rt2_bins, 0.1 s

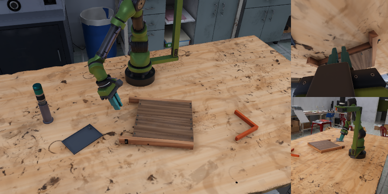R 270 -186 66, 20 33 -92, -77 63 5, 13. Camera 1163 -335 857, -74 23 -64, 30 95 0

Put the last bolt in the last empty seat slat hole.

0 131 110 127 119 137 113 219
